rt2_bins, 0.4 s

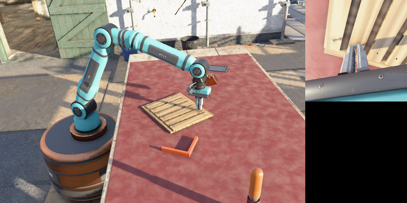R 800 -367 37, -2 -3 -100, -87 49 0, 6. Base. Camera 610 -1668 832, -4 87 -49, 100 0 -8

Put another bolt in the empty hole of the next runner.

0 131 132 127 81 154 125 255 128 128 128
